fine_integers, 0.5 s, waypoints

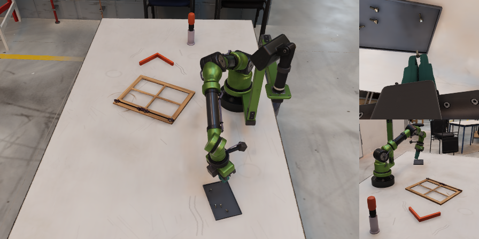R 93 498 64, -21 -16 -96, 60 -80 0, 6. Camera 219 1229 1043, 3 -72 -69, -100 -4 -1
9290,49799,6392,28717,9631,-3899,608

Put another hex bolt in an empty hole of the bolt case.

18510,40064,8269,30256,1651,-7315,8
